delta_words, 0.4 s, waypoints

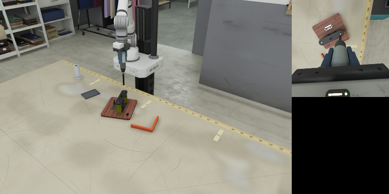R -135 533 1188, -2 100 0, 53 1 85, 34. Base. Camera 844, 0 55 83, 100 0 0

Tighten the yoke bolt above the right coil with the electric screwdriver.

R down 33 away 1 close 34
